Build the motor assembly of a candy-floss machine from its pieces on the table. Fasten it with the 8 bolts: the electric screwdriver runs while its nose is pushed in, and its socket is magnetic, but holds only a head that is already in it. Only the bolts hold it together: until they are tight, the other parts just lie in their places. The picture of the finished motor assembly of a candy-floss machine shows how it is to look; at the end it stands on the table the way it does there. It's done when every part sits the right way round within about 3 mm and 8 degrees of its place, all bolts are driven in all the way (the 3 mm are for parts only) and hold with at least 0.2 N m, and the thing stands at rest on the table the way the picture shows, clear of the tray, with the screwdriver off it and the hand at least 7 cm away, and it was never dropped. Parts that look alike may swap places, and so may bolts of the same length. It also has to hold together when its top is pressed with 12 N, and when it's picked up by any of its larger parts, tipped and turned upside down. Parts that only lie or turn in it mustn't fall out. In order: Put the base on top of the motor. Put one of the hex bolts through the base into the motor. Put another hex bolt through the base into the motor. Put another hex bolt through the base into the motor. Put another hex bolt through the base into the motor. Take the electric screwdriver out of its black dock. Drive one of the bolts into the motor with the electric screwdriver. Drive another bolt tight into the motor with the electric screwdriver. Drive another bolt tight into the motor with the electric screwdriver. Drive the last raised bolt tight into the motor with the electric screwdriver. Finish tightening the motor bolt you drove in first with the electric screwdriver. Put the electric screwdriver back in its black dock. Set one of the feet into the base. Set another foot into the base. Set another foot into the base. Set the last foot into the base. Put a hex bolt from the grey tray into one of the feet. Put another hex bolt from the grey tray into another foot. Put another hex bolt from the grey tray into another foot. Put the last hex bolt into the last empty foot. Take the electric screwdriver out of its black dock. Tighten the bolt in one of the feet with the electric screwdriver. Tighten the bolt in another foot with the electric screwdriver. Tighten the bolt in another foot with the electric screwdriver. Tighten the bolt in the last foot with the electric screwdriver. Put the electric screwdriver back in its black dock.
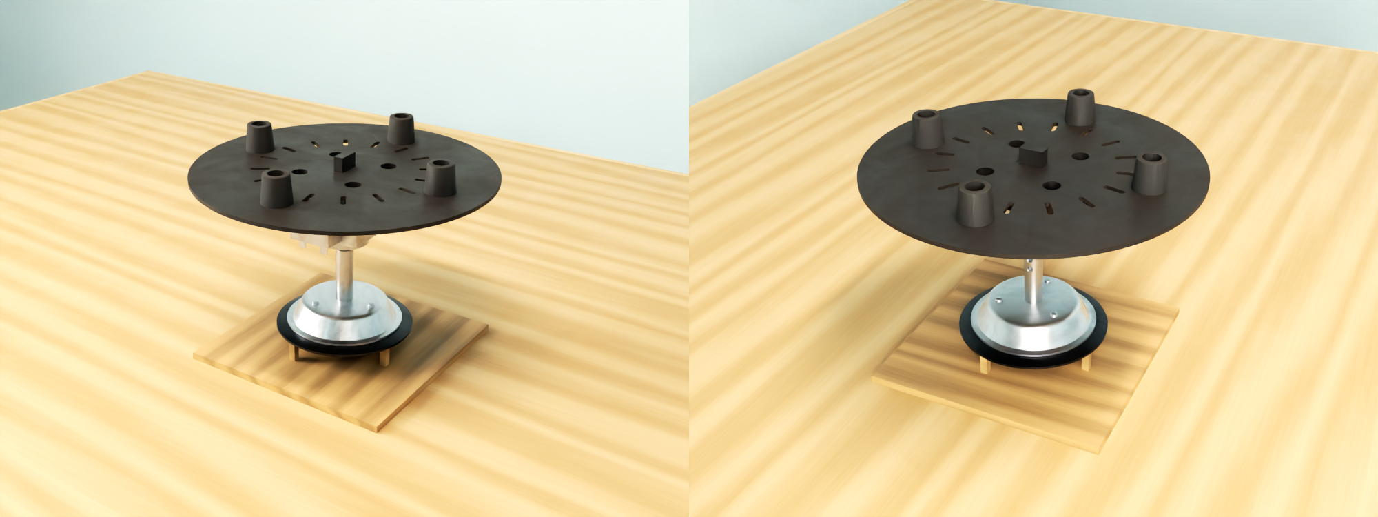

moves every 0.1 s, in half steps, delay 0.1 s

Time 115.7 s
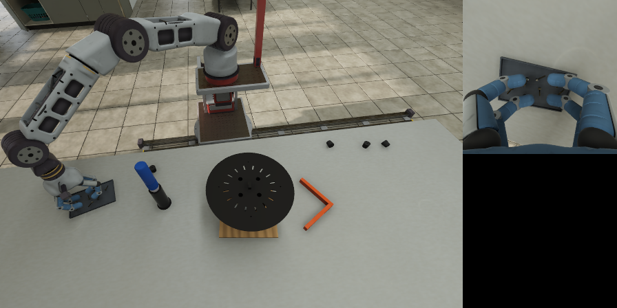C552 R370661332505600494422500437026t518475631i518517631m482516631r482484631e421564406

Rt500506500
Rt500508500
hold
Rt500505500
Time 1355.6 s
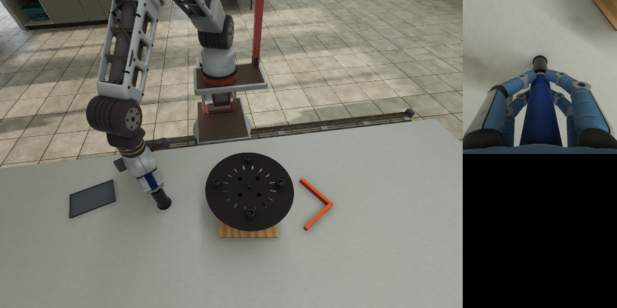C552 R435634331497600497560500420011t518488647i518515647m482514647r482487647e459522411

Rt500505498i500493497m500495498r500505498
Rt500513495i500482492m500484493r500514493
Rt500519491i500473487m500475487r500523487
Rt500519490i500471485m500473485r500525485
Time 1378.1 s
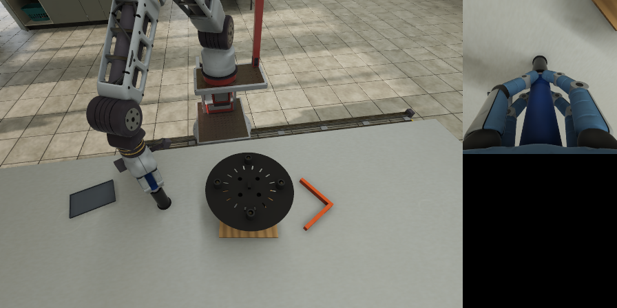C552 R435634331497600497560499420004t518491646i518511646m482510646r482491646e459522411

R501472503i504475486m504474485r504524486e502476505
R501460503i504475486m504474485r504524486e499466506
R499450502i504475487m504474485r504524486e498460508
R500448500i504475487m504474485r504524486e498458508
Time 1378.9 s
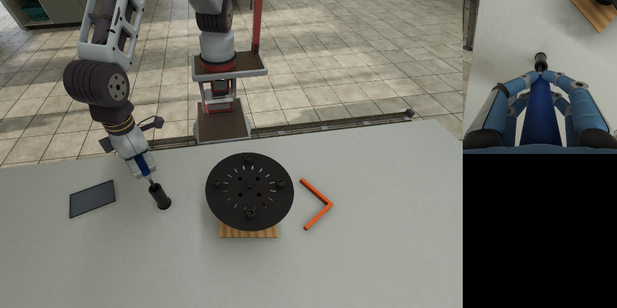C552 R435612332496600497560499420004t518491646i518511646m482510646r482491646e459508416

R501426503i504475487m504474485r504524486e491450516
R502428501i504475487m504474485r504524486e491456516
R500432500i504475487m504474485r504524486e488464516
R500438500i504475487m504474485r504524486e486476517
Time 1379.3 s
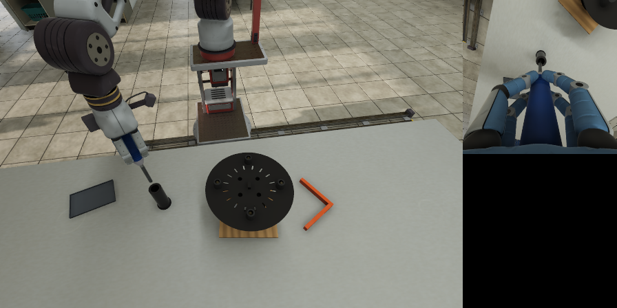C552 R435597332497600497560499420004t518491646i518511646m482510646r482491646e459500420

R499442497i504475487m504474485r504524486e486486517
R500450496i504475487m504474485r504524486e486500517
R502462497i504475487m504474485r504524486e487514518
R502472497i504475487m504474485r504524486e487524518
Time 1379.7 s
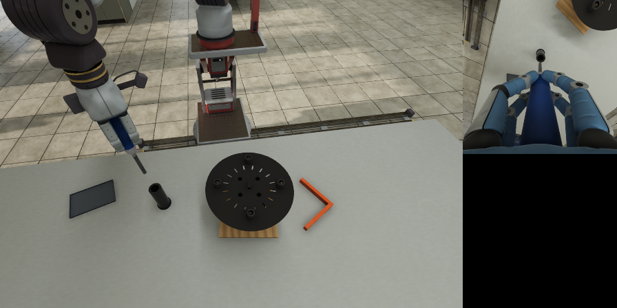C552 R435586332497600498560500420004t518491646i518511646m482510646r482491646e458496421

R500482496i504475487m504474485r504524486e488532516
R502490497i504475487m504474485r504524486e492532514
R502496497i504475487m504474485r504524486e495528513
Ri504475487m504474485r504524486e496520511
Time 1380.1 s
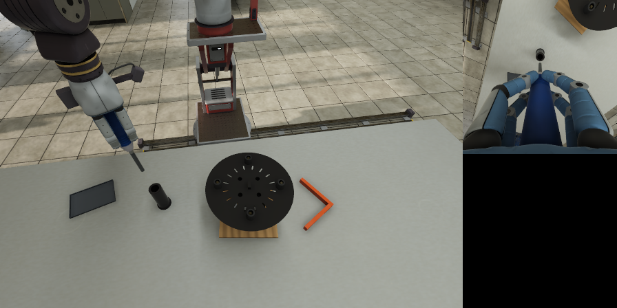C552 R435584331497600498560500420004t518491646i518511646m482510646r482491646e457500422

Ri504475487m504474485r504524486
Ri504475487m504474485r504524486
R501502498i504475487m504474485r504524486
Ri504475487m504474485r504524486
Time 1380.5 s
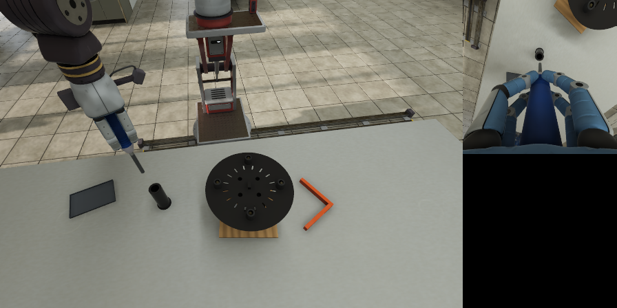C552 R435585331497600497560500420004t518491646i518511646m482510646r482491646e456502423

Ri504475487m504474485r504524486
Ri504475487m504474485r504524486
Ri504475487m504474485r504524486
Ri504475487m504474485r504524486
Ri504475487m504474485r504524486
Ri504475487m504474485r504524486
Ri504475487m504474485r504524486
Ri504475487m504474485r504524486
Ri504475487m504474485r504524486
Ri504475487m504474485r504524486
Ri504475487m504474485r504524486
Ri504475487m504474485r504524486
Ri504475487m504474485r504524486
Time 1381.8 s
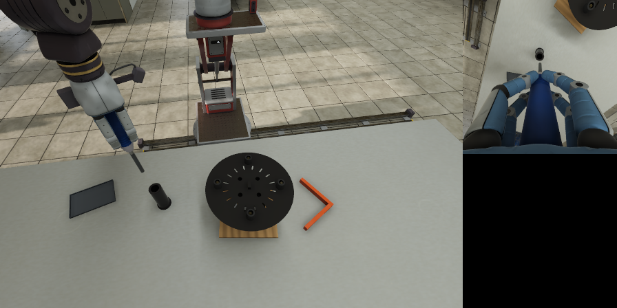C552 R435584331496600497560500420004t518491646i518511646m482510646r482491646e456501423

Ri504475487m504474485r504524486
Ri504475487m504474485r504524486
Ri504475487m504474485r504524486
Rt498517491i504475487m504474485r504524486
Ri504475487m504474485r504524486
Ri504475487m504474485r504524486
Ri504475487m504474485r504524486
Ri504475487m504474485r504524486
Ri504475487m504474485r504524486
Ri504475487m504474485r504524486
Ri504475487m504474485r504524486
Ri504475487m504474485r504524486
Ri504475487m504474485r504524486
Ri504475487m504474485r504524486
Ri504475487m504474485r504524486
Ri504475487m504474485r504524486
Ri504475487m504474485r504524486
Ri504475487m504474485r504524486
Ri504475487m504474485r504524486
Ri504475487m504474485r504524486
Ri504475487m504474485r504524486
Ri504475487m504474485r504524486
Ri504475487m504474485r504524486
Ri504475487m504474485r504524486
Ri504475487m504474485r504524486
Ri504475487m504474485r504524486
Ri504475487m504474485r504524486
Ri504475487m504474485r504524486
Ri504475487m504474485r504524486
Ri504475487m504474485r504524486
Ri504476487m504474485r504524486
Ri504476487m504474485r504524486
Ri504475487m504474485r504524486
Ri504475487m504474485r504524486
Ri504476487m504474485r504524486
Ri504476487m504474485r504524486
Ri504476487m504474485r504524486
Ri504476487m504474485r504524486
Ri504476487m504474485r504524486
Ri504476487m504474485r504524486
Ri504476487m504474485r504524486
Ri504476487m504474485r504524486
Ri504476487m504474485r504524486
Ri504476487m503474485r504524486
Ri504476487m503474485r504524486
Ri504476487m503474485r504524486
Ri504476487m503474485r504524486
Ri504476487m503474485r504524486
Ri504476487m503474485r504524486
Ri504476487m503474485r504524486
Ri504476487m503474485r504524486
Ri504476488m503474485r504524486
Ri504476488m503474485r504524486
Ri504476488m503474485r504524486
Ri504476487m503474485r504524486
Ri504476487m503474485r504524486
Ri504476487m503474485r504524486
Ri504476487m503474485r504524486
Ri504476488m503474485r504524486
Ri504476488m503474485r504524486
Ri504476487m503474485r504524486
Ri504476487m503474485r504524486
Ri504476488m503474485r504524486
Ri504476488m503474485r504524486
Ri504476488m503474485r504524486
Ri504476488m503474485r503524486
Ri504476488m503474485r503524486
Ri504476487m503474485r503524486
Ri504476487m503474485r503524486
R499496502i504476488m503474485r503524486
Ri504476488m503474485r503524486e503484499
Ri504476488m503474485r503524486
Ri504476488m503474485r503524486e505482496
Ri504476488m503474485r503524486
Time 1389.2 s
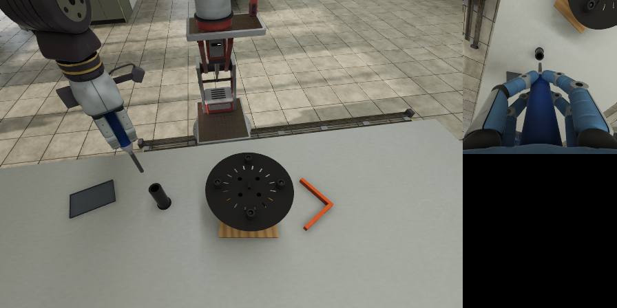C552 R435585331497600497560500420004t518491646i518511646m482510646r482491646e457498423

Ri504476488m503474485r503524486e505486496
Ri504476488m503474485r503524486
R501500498i504476488m503474485r503524486e506490497
Ri504476487m503474485r503524486
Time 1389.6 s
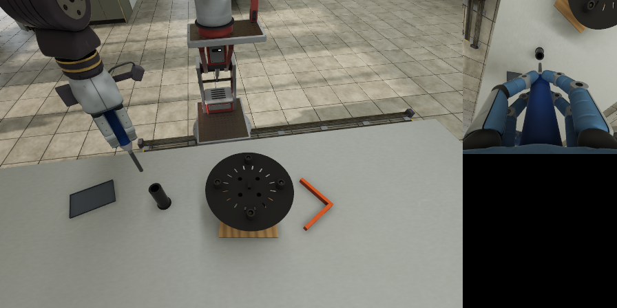C552 R435585331496600497560500420004t518491646i518511646m482510646r482491646e457496422

Ri504476487m503474485r503524486e509496496
R501494503i504476488m503474485r503524486e510500499
Ri504476488m503474485r503524486e513506498
Ri504476488m503474485r503524486e514512499
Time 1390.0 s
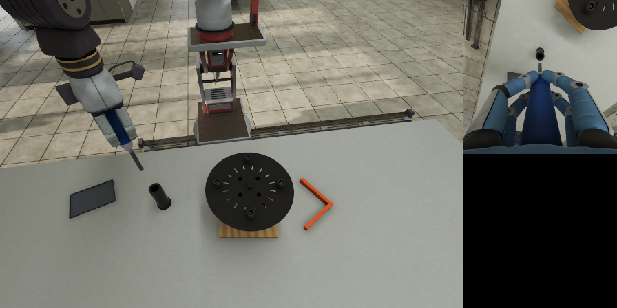C552 R435584331496600497560499420004t518491646i518511646m482510646r482491646e458496421

Ri504476487m503474485r503524486e514514503
Ri504476487m503474485r503524486e518524501
Ri504476488m503474485r503524486e520532502
Ri504476488m503474485r503524486e523538504
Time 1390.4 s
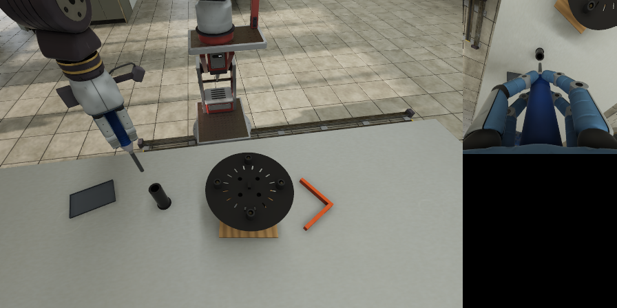C552 R435584331496600497560500420004t518491646i518511646m482510646r482491646e458496422

Ri504476488m503474485r503524486e525546505
R500500500i504476488m503474485r503524486e527554506
Ri504476488m503474485r503524486e528562507
Ri504476488m503474485r503524486e530568508
Ri504476488m503474485r503524486e532576509
Ri504476488m503474485r503524486e532580509
Ri504476488m503474485r503524486e534586510
Ri504476488m503474485r503524486e534588510
R500502500i504476488m503474485r503524486e534590510
Ri504476488m503474485r503524486e534592510
Ri504476488m503474485r503524486e534592510
Ri504476488m503474485r503524486e534592510
Ri504476488m503474485r503524486e534592510
Ri504476488m503474485r503524486e534592510
Ri504476488m503474485r503524486e534592510
Ri504476488m503474485r503524486e534592510
Ri504476488m503474485r503524486e534592510
Ri504476488m503474485r503524486e534592510
Ri504476488m503474485r503524486
Ri504476488m503474485r503524486
Ri504476488m503474485r503524486
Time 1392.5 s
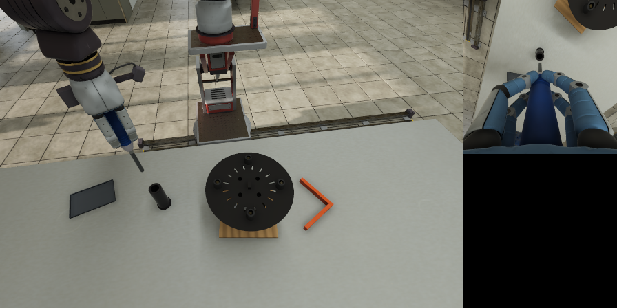C552 R435584331496600497560500420004t518491646i518511646m482510646r482491646e458496422

R500496500i504476488m503474485r503524486
Ri504476488m503474485r503524486
Ri504476488m503474485r503524486
Ri504476488m503474485r503524486
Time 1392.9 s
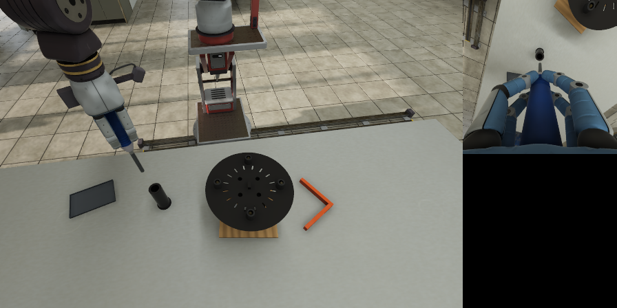C552 R435584331496600497560500420004t518491646i518511646m482510646r482491646e458496422

Ri504476488m503474485r503524486
Ri504476488m503474485r503524486
Ri504476488m503474485r503524486
Ri504476488m503474485r503524486
Ri504476488m503474485r503524486
Ri503476488m503474485r503524486
Ri503476488m503474485r503524486
Ri503476488m503474485r503524486
Ri503476488m503474485r503524486
Ri503476488m503474485r503524486
Ri503476488m503474485r503524486
Ri503476488m503474485r503524486
Ri503476488m503474485r503524486
Ri503476488m503474485r503524486
Ri503476488m503474485r503524486
Ri503476488m503474485r503524486
Ri503476488m503474485r503524486
Ri503476488m503474485r503524486
Ri503476488m503474485r503524486
Ri503476488m503474485r503524486
Ri503476488m503474485r503524486
Ri503476488m503474485r503524486
Ri503476488m503474485r503524486
Ri503476488m503474485r503524486
Ri503476488m503474485r503524486
Ri503476488m503474485r503524486
Ri503476488m503474485r503524486
Ri503476488m503474485r503524486
Ri503476488m503474485r503524486
Ri503476488m503474485r503524486
Ri503476488m503474485r503524486
Ri503476488m503474485r503524486
Ri503476488m503474485r503524486
Ri503476488m503474485r503524486
Ri503476488m503474485r503524486
Ri503476488m503474485r503524486
Ri503476488m503474485r503524486
Ri503476488m503474485r503524486
Ri503476488m503474485r503524486
Ri503476488m503474485r503524486
Ri503476488m503474485r503524486
Ri503476488m503474485r503524486
Ri503476488m503474485r503524486
Ri503476488m503474485r503524486
Ri503476488m503474485r503524486
Ri503476488m503474485r503524486
Ri503476488m503474485r503524486
Ri503476488m503474485r503524486
Ri503476488m503474485r503524486
Ri503476488m503474485r503524486
Ri503476488m503474485r503524486
Ri503476488m503474485r503524486
Ri503476488m503474485r503524486
Ri503476488m503474485r503524486
Ri503476488m503474485r503524486
Ri503476488m503474485r503524486
Ri503476488m503474485r503524486
Ri503476488m503474485r503524486
Ri503476488m503474485r503524486
Ri503476488m503474485r503524486
Ri503476488m503474485r503524486
Ri503476488m503474485r503524486
Ri503476488m503474485r503524486
Ri503476488m503474485r503524486
Ri503476488m503474485r503524486
Ri503476488m503474485r503524486
Ri503476488m503474485r503524486
Ri503476488m503474485r503524486
Ri503476488m503474485r503524486
Ri503476488m503474485r503524486
Ri503476488m503474485r503524486
Ri503476488m503474485r503524486
Ri503476488m503474485r503524486
Ri503476488m503474485r503524486
Ri503476488m503474485r503524486
Ri503476488m503474485r503524486
Ri503476488m503474485r503524486
Ri503476488m503474485r503524486
Ri503476488m503474485r503524486
Ri503476488m503474485r503524486
Ri503476488m503474485r503524486
Ri503476488m503474485r503524486
Ri503476488m503474485r503524486
Ri503476488m503474485r503524486
Ri503476488m503474485r503524486
Ri503476488m503474485r503524486
Ri503476488m503474485r503524486
Ri503476488m503474485r503524486
Ri503476488m503474485r503524486
Ri503476488m503474485r503524486
Ri503476488m503474485r503524486
Ri503476488m503474485r503524486
Ri503476488m503474485r503524486
Ri503476488m503474485r503524486
Ri503476488m503474485r503524486
Ri503476488m503474485r503524486
Ri503476488m503474485r503524486
Ri503476488m503474485r503524486
Ri503476488m503474485r503524486
Ri503476488m503474485r503524486
Ri503476488m503474485r503524486
R500496500i503476488m503474485r503524486
Ri503476488m503474485r503524486
Ri503476488m503474485r503524486
Ri503476488m503474485r503524486
Ri503476488m503474485r503524486e509502500
Ri503476488m503474485r503524486e511504501
Ri503476488m503474485r503524486e513510501
Ri503476488m503474485r503524486e515514502
Ri503476488m503474485r503524486e519522504
Ri503476488m503474485r503524486e520528505
Ri503476488m503474485r503524486e522538506
Ri503476488m503474485r503524486e526546507
Ri503476488m503474485r503524486e527554508
Ri503476488m503474485r503524486e529564509
Ri503476488m503474485r503524486e531572510
Ri503476488m503474485r503524486e533580511
R500500500i503476488m503474485r503524486e533588511
Ri503476488m503474485r503524486e534592512
Ri503476488m503474485r503524486e535598511
Ri503476488m503474485r503524486e535600511
Ri503476488m503474485r503524486e537602512
Ri503476488m503474485r503524486e537600512
Ri503476488m503474485r503524486e537600512
Ri503476488m503474485r503524486e537600512
Ri503476488m503474485r503524486e537600512
Ri503476488m503474485r503524486e537600512
Ri503476488m503474485r503524486e537600512
Ri503476488m503474485r503524486e537600512
Ri503476488m503474485r503524486e537600512
Ri503476488m503474485r503524486
Ri503476488m503474485r503524486
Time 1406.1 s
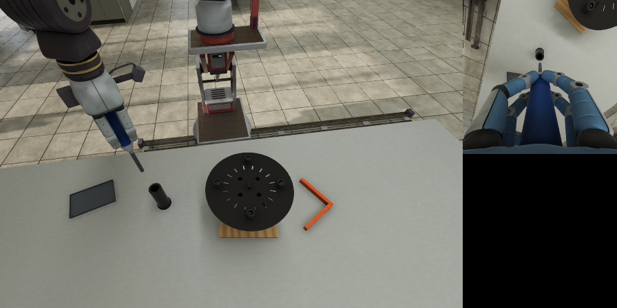C552 R435584331496600497560500420004t518491646i518511646m482510646r482491646e458496422

Ri503476488m503474485r503524486
R499496502i503476488m503474485r503524486
Ri503476488m503474485r503524486
Ri503476488m503474485r503524486
Ri503476488m503474485r503524486
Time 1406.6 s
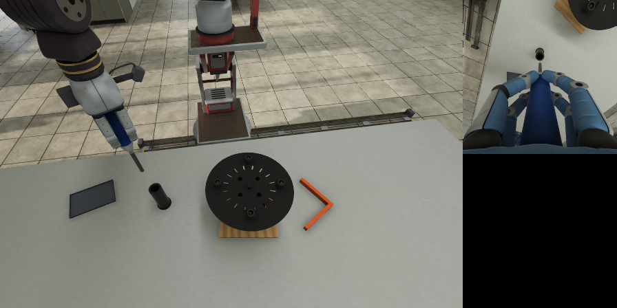C552 R435584331496600497560500420004t518491646i518511646m482510646r482491646e458496422

Ri503476488m503474485r503524486e509502500
Ri503476488m503474485r503524486e512506500
Ri503476488m503474485r503524486e513510501
Ri503476488m503474485r503524486e515516502
Ri503476488m503474485r503524486e519522504
Ri503476488m503474485r503524486e521530503
Ri503476488m503474485r503524486e523538504
Ri503476488m503474485r503524486e527546506
Ri503476488m503474485r503524486e528556507
R501498498i503476488m503474485r503524486e530564508
Ri503476488m503474485r503524486e532574509
Ri503476488m503474485r503524486e534580510
Ri503476488m503474485r503524486e534588510
R501500498i503476488m503474485r503524486e535594511
Ri503476488m503474485r503524486e535598511
Ri503476488m503474485r503524486e535600511
Ri503476488m503474485r503524486e537602512
Ri503476488m503474485r503524486e537602512
Ri503476488m503474485r503524486e537602512
Ri503476488m503474485r503524486e537602512
Ri503476488m503474485r503524486e537602512
Ri503476488m503474485r503524486e537602512
Ri503476488m503474485r503524486e537602512
Ri503476488m503474485r503524486e537602512
Ri503476488m503474485r503524486e537602512
Ri503476488m503474485r503524486
Ri503476488m503474485r503524486
R500498500i503476488m503474485r503524486
Ri503476488m503474485r503524486
Ri503476488m503474485r503524486
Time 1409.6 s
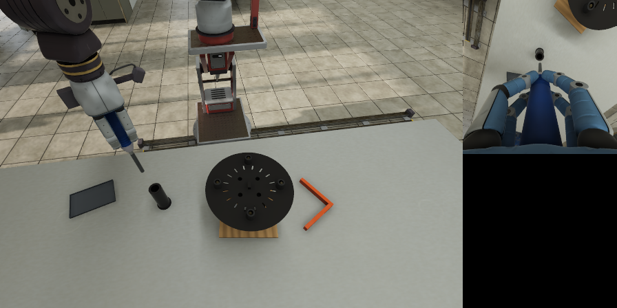C552 R435584331496600497560500420004t518491646i518511646m482510646r482491646e458496422

Ri503476488m503474485r503524486
Ri503476488m503474485r503524486
R502496501i503476488m503474485r503524486e509502500
Ri503476488m503474485r503524486e511504501
R500500500i503476488m503474485r503524486e512510502
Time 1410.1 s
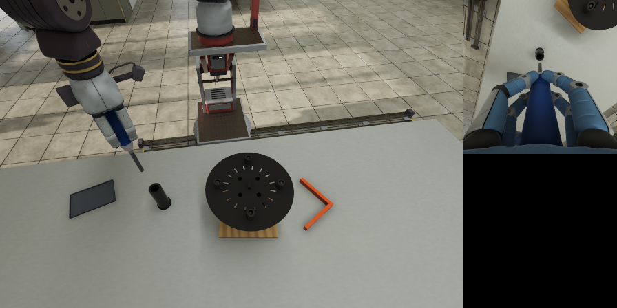C552 R435585330496600497560500420004t518491646i518511646m482510646r482491646e459496421

Ri503476488m503474485r503524487e510514506
Ri503476488m503474485r503524486e510520506
Ri503476488m503474485r503524486e511526504
Ri503476488m503474485r503524486e516538504
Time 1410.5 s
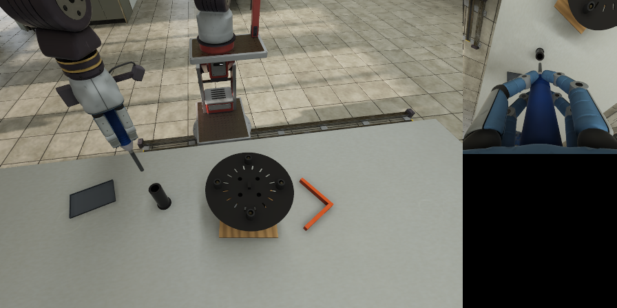C552 R435584331496600497560500420004t518491646i518511646m482510646r482491646e459496422

Ri503476488m503474485r503524486e517546507
R500498500i503476488m503474485r503524487e520554509
Ri503476488m503474485r503524486e522562510
Ri503476488m503474485r503524486e524570511
Ri503476488m503474485r503524486e525578512
R500500500i503476488m503474485r503524487e525586512
Ri503476488m503474485r503524487e527590513
Ri503476488m503474485r503524486e527594513
Ri503476488m503474485r503524486e527596513
Ri503476488m503474485r503524486e527598513
Ri503476488m503474485r503524487e527598513
Ri503476488m503474485r503524487e527598513
Ri503476488m503474485r503524486e527598513
Ri503476488m503474485r503524486e527598513
Ri503476488m503474485r503524486e527598513
Ri503476488m503474485r503524487e527598513
Ri503476488m503474485r503524487e527598513
Ri503476488m503474485r503524486e527598513
Ri503476487m503474485r503524486
Ri503476487m503474485r503524486
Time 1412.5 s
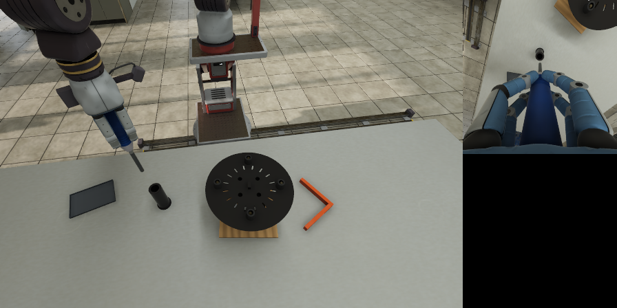C552 R435584331496600497560500420004t518491646i518511646m482510646r482491646e459496421

R500498500i503476488m503474485r503524486
Ri503476488m503474485r503524486
Ri503476488m503474485r503524487
Ri503476488m503474485r503524487e505508503
Ri503476487m503474485r503524486e510514503
Ri503476487m503474485r503524486e509518505
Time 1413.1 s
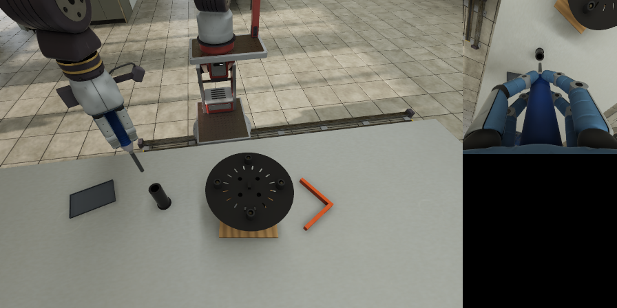C552 R435584331496600497560499420004t518491646i518511646m482510646r482491646e460498421

Ri503476488m503474485r503524486e508518507
R499494502i503476488m503474485r503524486e508522507
Ri503476488m503474485r503524486e509524505
Ri503476488m503474485r503524487e509526505
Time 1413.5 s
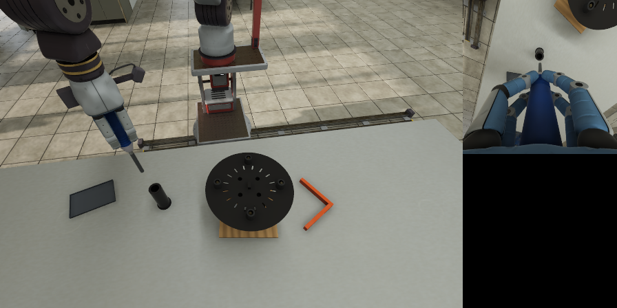C552 R435584331496600497560499420004t518491646i518511646m482510646r482491646e461501422

Ri503476488m503474485r503524487e507526504
Ri503476487m503474485r503524486e505526503
R500500500i503476487m503474485r503524486e505524503
Ri503476488m503474485r503524486
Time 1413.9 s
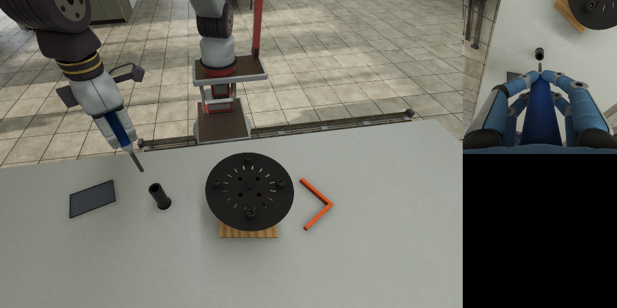C552 R435584331496600497560499420004t518491646i518511646m482510646r482491646e462506423

Ri503476488m503474485r503524486e502514501
Ri503476488m503474485r503524487
Ri503476487m503474485r503524486
Ri503476487m503474485r503524486
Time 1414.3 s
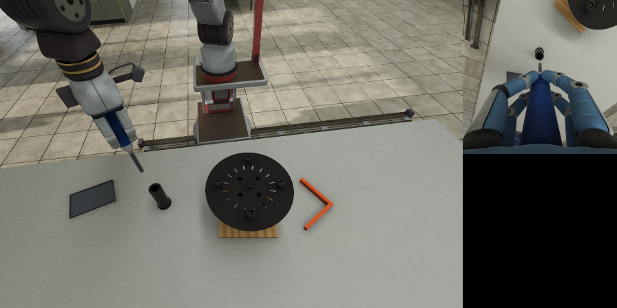C552 R435584331497600497560500420004t518491646i518511646m482510646r482491646e462508423

R501502498i503476487m503474485r503524486
Ri503476488m503474485r503524487
Ri503476488m503474485r503524487
Ri503476487m503474485r503524486
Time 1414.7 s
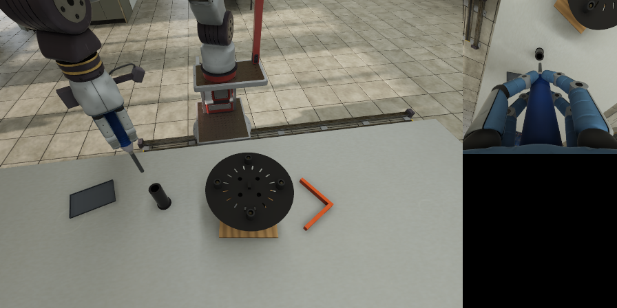C552 R435584331496600497560500420004t518491646i518511646m482510646r482491646e462508423

Ri503476487m503474485r503524486
Ri503476487m503474485r503524486
Ri503476488m503474485r503524487
Ri503476488m503474485r503524487
Ri503476487m503474485r503524486
Ri503476487m503474485r503524486
Ri503476487m503474485r503524486
Ri503476488m503474485r503524487
Ri503476488m503474485r503524487
Ri503476487m503474485r503524486
Ri503476487m503474485r503524486
Ri503476487m503474485r503524486
Ri503476487m503474485r503524486
Ri503476487m503474485r503524486
Ri503476487m503474485r503524486
Ri503476487m503474485r503524486
Ri503476487m503474485r503524486
Ri503476487m503474485r503524486
Ri503476487m503474485r503524486
Ri503476488m503474485r503524487
Ri503476488m503474485r503524487
Ri503476487m503474485r503524486
Ri503476487m503474485r503524486
Ri503476487m503474485r503524486
Ri503476487m503474485r503524486
Ri503476487m503474485r503524486
Ri503476487m503474485r503524486
Ri503476487m503474485r503524486
Ri503476487m503474485r503524486
Ri503476487m503474485r503524486
Ri503476487m503474485r503524486
Ri503476487m503474485r503524486
Ri503476487m503474485r503524486
Ri503476487m503474485r503524486
Ri503476487m503474485r503524486
Ri503476487m503474485r503524486
Ri503476487m503474485r503524486
Ri503476487m503474485r503524486
Ri503476487m503474485r503524486
Ri503476487m503474485r503524486
Ri503476487m503474485r503524486
Ri503476487m503474485r503524486
Ri503476487m503474485r503524486
Ri503476487m503474485r503524486
Ri503476487m503474485r503524486
Ri503476487m503474485r503524486
Ri503476487m503474485r503524486
Ri503476487m503474485r503524486
Ri503476487m503474485r503524486
Ri503476487m503474485r503524486
Ri503476487m503474485r503524486
Ri503476487m503474485r503524486
Ri503476487m503474485r503524486
Ri503476487m503474485r503524486
Ri503476487m503474485r503524486
Ri503476487m503474485r503524486
Ri503476488m503474485r503524487
Ri503476488m503474485r503524487
Ri503476487m503474485r503524486
Ri503476487m503474485r503524486
Ri503476487m503474485r503524486
Ri503476487m503474485r503524486
Ri503476487m503474485r503524486
Ri503476487m503474485r503524486
Ri503476487m503474485r503524486
Ri503476487m503474485r503524486
Ri503476487m503474485r503524486
Ri503476487m503474485r503524486
Ri503476487m503474485r503524486
Ri503476487m503474485r503524486
Ri503476487m503474485r503524486
Ri503476487m503474485r503524486
Ri503476487m503474485r503524486
Ri503476487m503474485r503524486
Ri503476487m503474485r503524486
Ri503476487m503474485r503524486
Ri503476487m503474485r503524486
Ri503476487m503474485r503524486
Ri503476487m503474485r503524486
Ri503476487m503474485r503524486
Ri503476487m503474485r503524486
Ri503476487m503474485r503524486
Ri503476487m503474485r503524486
Ri503476487m503474485r503524486
Ri503476487m503474485r503524486
Ri503476487m503474485r503524486
Ri503476487m503474485r503524486
Ri503476487m503474485r503524486
Ri503476487m503474485r503524486
Ri503476487m503474485r503524486
Ri503476487m503474485r503524486
Ri503476487m503474485r503524486
Ri503476487m503474485r503524486
Ri503476487m503474485r503524486
Ri503476487m503474485r503524486
Ri503476487m503474485r503524486
Ri503476488m503474485r503524487
Ri503476488m503474485r503524487
Ri503476487m503474485r503524486
Ri503476487m503474485r503524486
Ri503476487m503474485r503524486
Ri503476487m503474485r503524486
Ri503476487m503474485r503524486
Ri503476487m503474485r503524486
Ri503476487m503474485r503524486
Ri503476487m503474485r503524486
R503496499i503476487m503474485r503524486
R514488496i503476487m503474485r503524486
R532482493i503476487m503474485r503524486
R551482487500498500500i503476487m503474485r503524486
R564486483500494500500i503476487m503474485r503524486
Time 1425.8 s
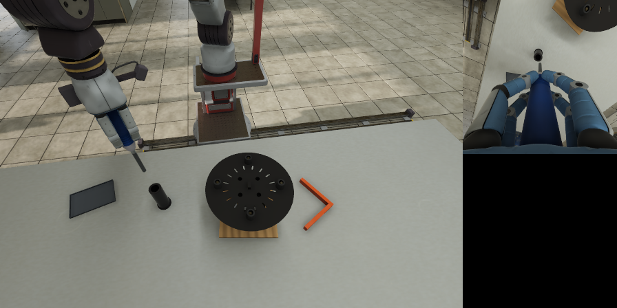C552 R439582329496600497560500420004t518491646i518511646m482510646r482491646e465508423

R577492481501482498500i503476487m503474485r503524486
R587498480502472497500i503476487m503474485r503524486
R593504477503468495500i503476487m503474485r503524486
R595504478503468495500i503476487m503474485r503524486
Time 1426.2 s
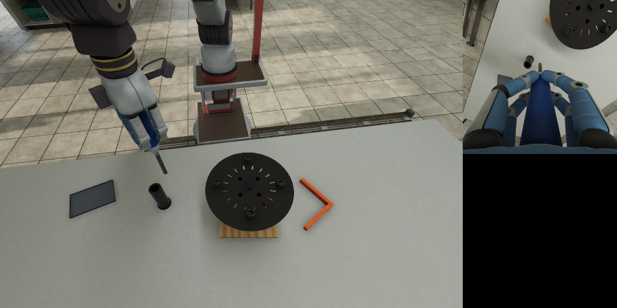C552 R457581325498600498572499430004t518491646i518511646m482510646r482491646e472509420

R588508478502470497500i503476487m503474485r503524486
R578512480502476497500i503476487m503474485r503524486
R567514483i503476487m503474485r503524486
R553514488i503476487m503474485r503524486
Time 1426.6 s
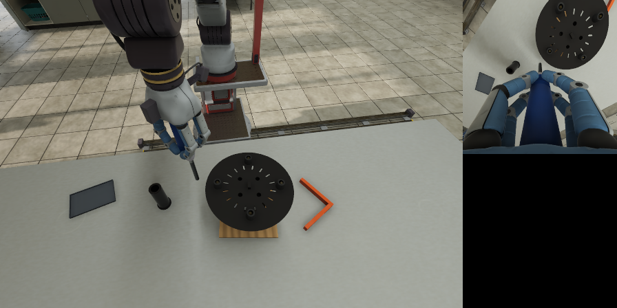C552 R475584321501600499584499445004t518491646i518511646m482510646r482491646e479513415

R534514492500500500500i503476487m503474485r503524486
R520512493i503476488m503474485r503524487
R509506496i503476488m503474485r503524487
Ri503476487m503474485r503524486
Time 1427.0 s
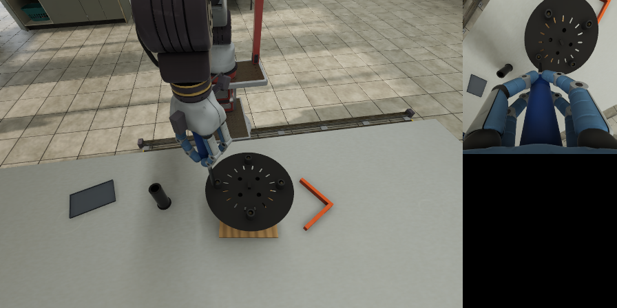C552 R482587319501600500584499446004t518491646i518511646m482510646r482491646e481514414

R499498502i503476487m503474485r503524486
Ri503476487m503474485r503524486
Ri503476487m503474485r503524486
Ri503476487m503474485r503524486
Ri503476487m503474485r503524486
Ri503476487m503474485r503524486
Ri503476487m503474485r503524486
Ri503476487m503474485r503524486
Ri503476487m503474485r503524486
Ri503476487m503474485r503524486
Ri503476487m503474485r503524486
Ri503476487m503474485r503524486
Ri503476487m503474485r503524486
Ri503476487m503474485r503524486
Ri503476487m503474485r503524486
Ri503476487m503474485r503524486
Ri503476487m503474485r503524486
Ri503476487m503474485r503524486
Ri503476487m503474485r503524486
Ri503476487m503474485r503524486
Ri503476487m503474485r503524486
Ri503476487m503474485r503524486
Ri503476487m503474485r503524486
Ri503476487m503474485r503524486
Ri503476487m503474485r503524486
Ri503476487m503474485r503524486
Ri503476487m503474485r503524486
Ri503476487m503474485r503524486
Ri503476487m503474485r503524486
Ri503476487m503474485r503524486
Ri503476487m503474485r503524486
Ri503476487m503474485r503524486
Ri503476487m503474485r503524486
Ri503476487m503474485r503524486
Ri503476487m503474485r503524486
Ri503476487m503474485r503524486
Ri503476487m503474485r503524486
Ri503476487m503474485r503524486
Ri503476487m503474485r503524486
Ri503476487m503474485r503524486
Ri503476487m503474485r503524486
Ri503476487m503474485r503524486
Ri503476487m503474485r503524486
Ri503476487m503474485r503524486
Ri503476487m503474485r503524486
Ri503476487m503474485r503524486
Ri503476487m503474485r503524486
Ri503476487m503474485r503524486
Rt499517491i503476487m503474485r503524486
Ri503476487m503474485r503524486
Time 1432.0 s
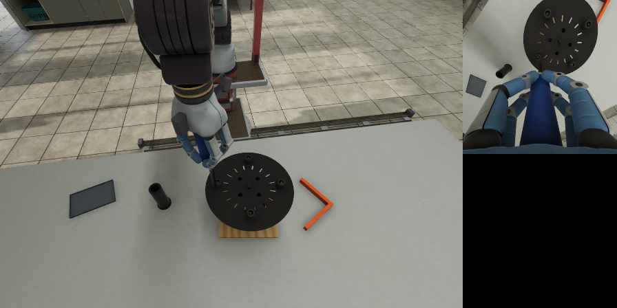C552 R482587319501600500584499446004t518491646i518511646m482510646r482491646e481514414

Ri503476487m503474485r503524486
Ri503476487m503474485r503524486
Ri503476487m503474485r503524486
Ri503476487m503474485r503524486
Ri503476487m503474485r503524486
Ri503476487m503474485r503524486
Ri503476487m503474485r503524486
Ri503476487m503474485r503524486
Ri503476487m503474485r503524486
Ri503476487m503474485r503524486
Ri503476487m503474485r503524486
Ri503476487m503474485r503525486
Ri503476487m503474485r503525486
Ri503476487m503474485r503524486
Ri503476488m503474485r503524486
Ri503476488m503474485r503524486
Ri503476487m503474485r503525486
Ri503476487m503475485r503525486
Ri503476487m503474485r503525486
Rt498516492i503476488m503474485r503524486
Ri503476488m503474485r503524486
Ri503476487m503475485r503525486
Ri503476487m503475485r503525486
Ri503476487m503474485r503524486
Ri503476487m503474485r503524486
Ri503476487m503475485r503525486
Ri503476487m503475485r503525486
Ri503476487m503475485r503525486
Ri503476487m503475485r503524486
R501498503i503476487m503475485r503525486
R505500512499500502500i503476487m503475485r503525486
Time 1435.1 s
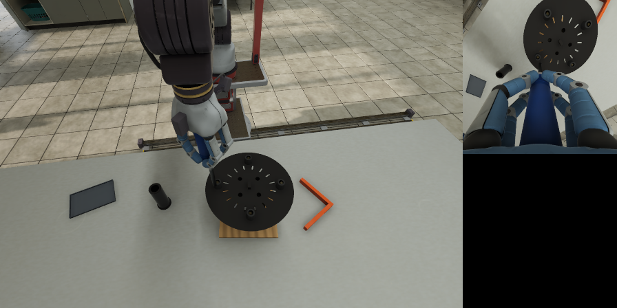C552 R482587319501600500584499446004t519491646i518511646m482510645r482491646e481514414

R510500524498500503500i503476487m503475485r503525486
R511500525498500503500i503476487m503475485r503525486
R510502519498500503500i503476487m503475485r503525486
R506502510i503476487m503475485r503525486
